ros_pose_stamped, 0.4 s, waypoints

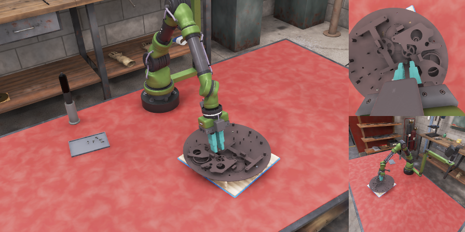R 450 -11 68, 25 -1 -97, -3 -100 0, 17. Camera 1238 -579 917, -72 37 -59, 50 87 -6
pose: {position: {x: 0.4503, y: -0.0108, z: 0.0676}, orientation: {x: 0.992, y: -0.016, z: 0.125, w: 0.004}}
gripper: {position: 0.0172}

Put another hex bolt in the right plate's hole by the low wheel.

pose: {position: {x: 0.4336, y: -0.0275, z: 0.0956}, orientation: {x: 0.991, y: -0.042, z: 0.125, w: 0.007}}
